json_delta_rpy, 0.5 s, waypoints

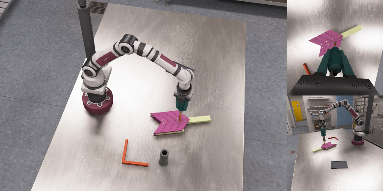R 462 -71 177, 2 3 -100, 98 -20 2, 30. Camera 445 -1022 1514, -11 59 -80, 98 19 1

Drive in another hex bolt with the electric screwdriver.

{"arm": {"position": {"x": -3.5, "y": 3.5, "z": -0.6}, "rotation": {"roll": -1.9, "pitch": 1.4, "yaw": 0.4}, "grip": 0.00}}
